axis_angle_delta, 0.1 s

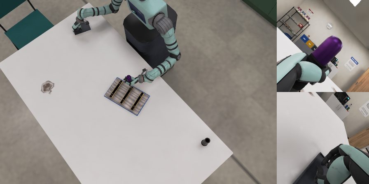R 475 -399 8, 0 0 -100, 97 -23 0, 2, tips 15 29 91, 15 51 92, 5 36 62. L 494 290 181, 47 -88 11, -88 -48 -7, 0, tips 30 -52 87, 16 -29 66, 5 -26 63. Base. Camera 829 980 1909, -19 -29 -94, -76 64 -5

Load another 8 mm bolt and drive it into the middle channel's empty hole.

right position: 0.1 0.1 -0.9; rotation: -0.26 -0.93 0.25 0.1; gripper: 0.2; thumb: 0.0 0.0 0.0; index: 0.0 0.0 0.0; middle: 0.0 0.0 0.0
left position: 0.0 -0.1 -0.3; rotation: -0.97 -0.23 -0.05 1.4; thumb: -0.2 -1.1 -0.7; index: 0.0 -0.8 -2.4; middle: 0.0 -1.4 -1.6
base: 0.0 0.0 0.0
